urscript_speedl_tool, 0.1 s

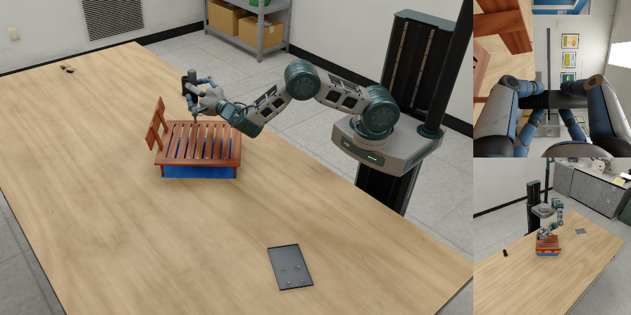R -157 755 1399, -66 -1 75, 54 -71 46, 42, tips 0 -31 156, 32 0 156, 0 30 155, -30 0 156. Base. Camera 1746, 0 61 79, 100 0 0

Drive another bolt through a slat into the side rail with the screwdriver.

speedl(in_tool([0.005, 0.008, -0.001, 0.00, 0.00, 0.00]), a=5)
rq_move(212)
set_thumb([0.000, 0.000, 0.000])
set_index([0.000, 0.000, 0.000])
set_middle([0.000, 0.000, 0.000])
set_ring([0.000, 0.000, 0.000])
set_base([0.000, 0.000, 0.00])
